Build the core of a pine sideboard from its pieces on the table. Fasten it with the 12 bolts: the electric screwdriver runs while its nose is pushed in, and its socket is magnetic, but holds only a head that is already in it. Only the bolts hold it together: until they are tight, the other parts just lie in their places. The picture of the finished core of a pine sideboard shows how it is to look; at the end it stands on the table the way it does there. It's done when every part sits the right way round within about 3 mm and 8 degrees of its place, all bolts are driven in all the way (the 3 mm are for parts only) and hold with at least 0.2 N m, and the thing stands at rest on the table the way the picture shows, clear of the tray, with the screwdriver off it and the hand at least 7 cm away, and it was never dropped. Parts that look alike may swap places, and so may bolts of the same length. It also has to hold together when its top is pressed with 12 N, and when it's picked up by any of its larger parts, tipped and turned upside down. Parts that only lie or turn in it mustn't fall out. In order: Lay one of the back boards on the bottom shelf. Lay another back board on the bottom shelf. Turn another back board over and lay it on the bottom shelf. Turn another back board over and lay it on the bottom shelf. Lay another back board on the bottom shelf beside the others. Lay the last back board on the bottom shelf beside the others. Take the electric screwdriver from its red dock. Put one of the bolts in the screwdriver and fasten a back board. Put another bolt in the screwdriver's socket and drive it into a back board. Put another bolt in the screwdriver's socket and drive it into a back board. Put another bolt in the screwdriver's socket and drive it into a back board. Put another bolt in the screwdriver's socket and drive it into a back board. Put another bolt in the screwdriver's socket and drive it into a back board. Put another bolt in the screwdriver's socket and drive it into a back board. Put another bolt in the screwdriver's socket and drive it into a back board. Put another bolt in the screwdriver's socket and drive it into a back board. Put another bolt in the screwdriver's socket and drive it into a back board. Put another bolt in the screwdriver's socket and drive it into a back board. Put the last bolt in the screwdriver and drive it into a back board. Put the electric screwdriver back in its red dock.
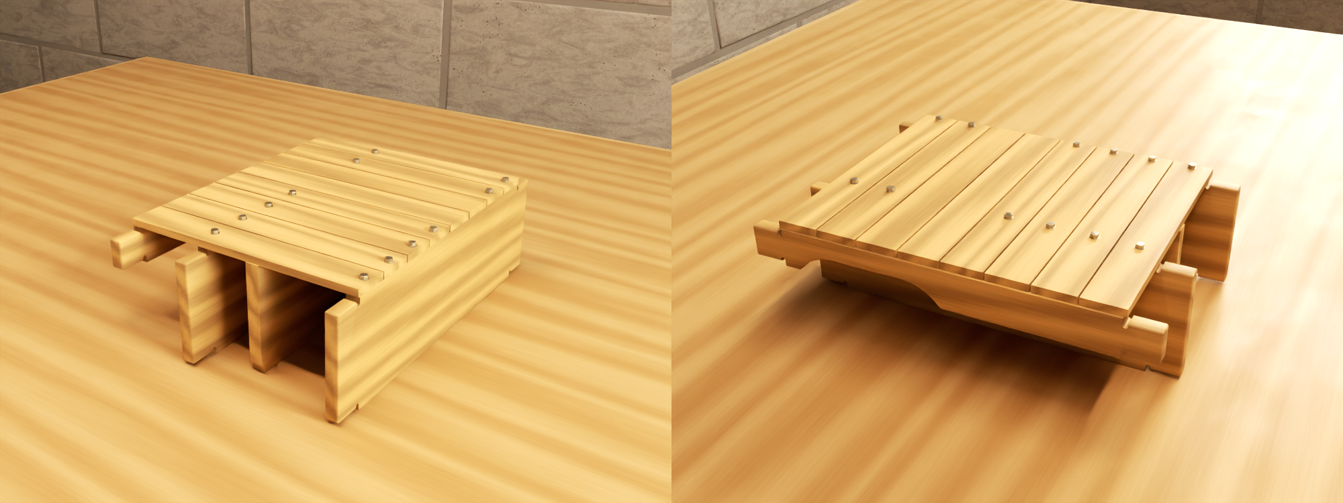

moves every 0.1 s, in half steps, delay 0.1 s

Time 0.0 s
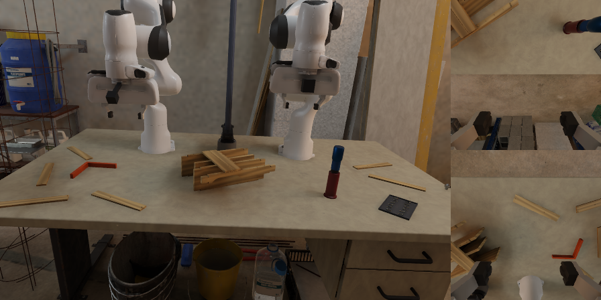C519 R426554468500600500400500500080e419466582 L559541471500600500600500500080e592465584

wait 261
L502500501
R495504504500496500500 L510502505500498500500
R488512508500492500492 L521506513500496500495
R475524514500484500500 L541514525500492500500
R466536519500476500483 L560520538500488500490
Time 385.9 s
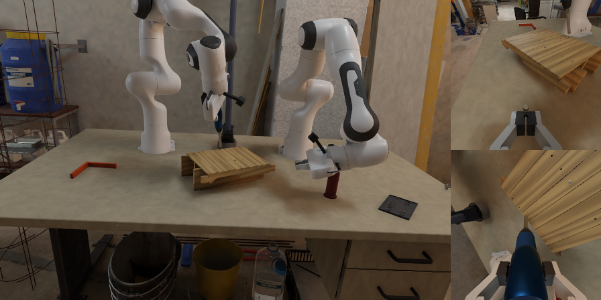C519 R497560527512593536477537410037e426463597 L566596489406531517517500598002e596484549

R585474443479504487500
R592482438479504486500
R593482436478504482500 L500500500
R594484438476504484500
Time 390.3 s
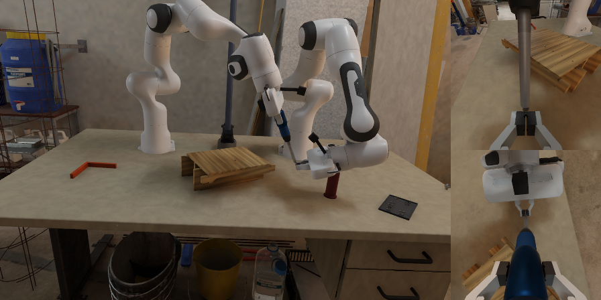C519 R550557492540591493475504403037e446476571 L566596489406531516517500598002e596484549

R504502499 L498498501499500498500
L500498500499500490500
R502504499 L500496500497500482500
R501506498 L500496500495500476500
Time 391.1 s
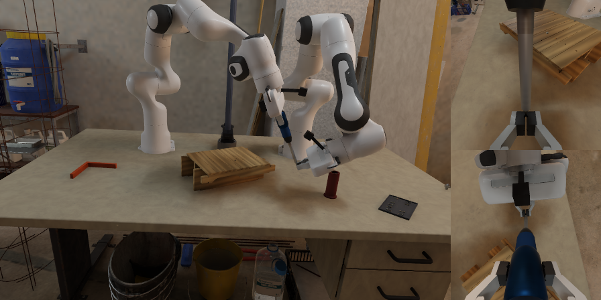C519 R551558492540591494475504403037e447476570 L567596489415550515517500599001e593478556

R502508499 L496494501499500498500
R500504500
R498500501
R498498501
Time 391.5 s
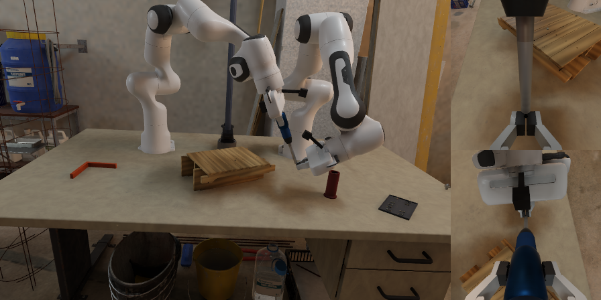C519 R551558492540591494475504403037e447476570 L567596489416552515517500599002e593478557

hold
hold
R499502498
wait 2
L500498500
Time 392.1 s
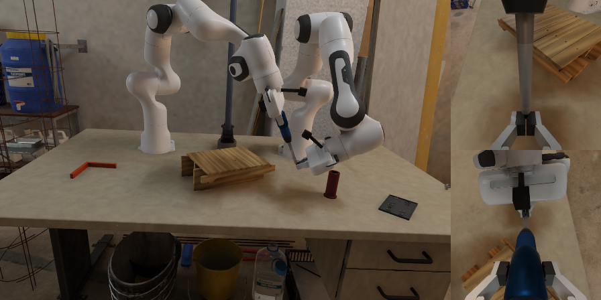C519 R550557492540591493475504403037e446476570 L567596489416552515517500599001e593478557

hold
hold
hold
hold
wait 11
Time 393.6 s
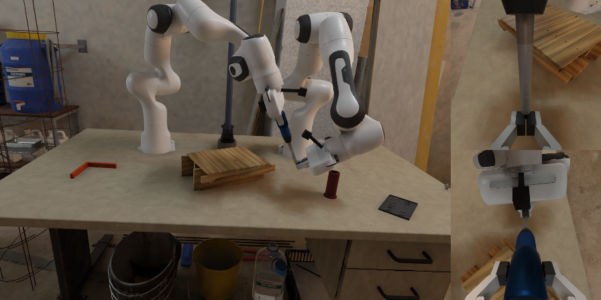C519 R550558492540591493475504403037e446476570 L567596489416551515517500599001e593478557

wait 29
R500500500
R500498500
L500500500500500500515
R499498498 L500500500500500500508
hold
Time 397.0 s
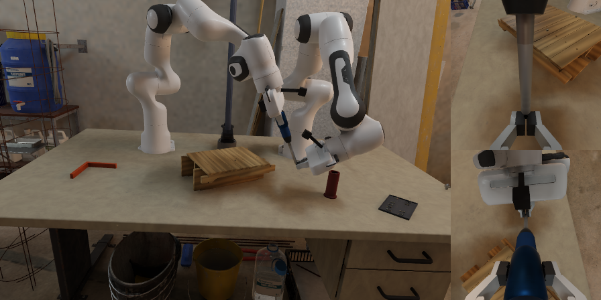C519 R550557492540591493475504403037e446476570 L567596489416551515517500599002e593478557

hold
hold
hold
L506498498
